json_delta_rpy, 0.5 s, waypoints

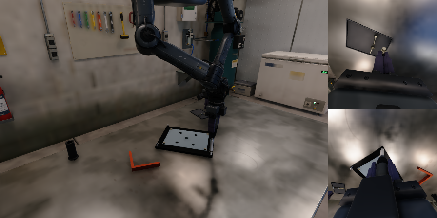R 360 -107 166, 0 0 -100, 22 -98 0, 32. L 57 242 75, -1 -9 -100, 100 0 -1, 5. Base. Camera 814 -782 608, -70 58 -40, 64 77 -1

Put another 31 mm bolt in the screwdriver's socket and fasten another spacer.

{"right": {"position": {"x": -1.4, "y": -0.4, "z": -3.9}, "rotation": {"roll": 0.0, "pitch": -0.2, "yaw": 0.0}, "grip": 0.23}, "left": {"position": {"x": -3.6, "y": -11.6, "z": 6.3}, "rotation": {"roll": 4.0, "pitch": -0.4, "yaw": 35.0}, "grip": 0.00}}
